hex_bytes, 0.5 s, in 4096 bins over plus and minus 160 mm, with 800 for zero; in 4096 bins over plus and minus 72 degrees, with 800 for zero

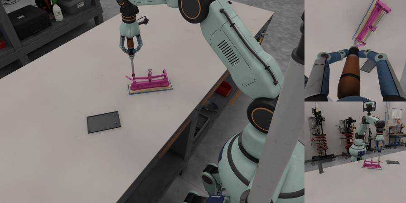R -103 608 908, -2 100 3, 16 4 -99, 22, tips 0 -25 145, 14 7 143, -14 7 144. Base. Camera 836, 0 73 69, 100 1 0

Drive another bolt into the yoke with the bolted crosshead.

7F97FC818800800800F2B800800800800800800800800800800800800
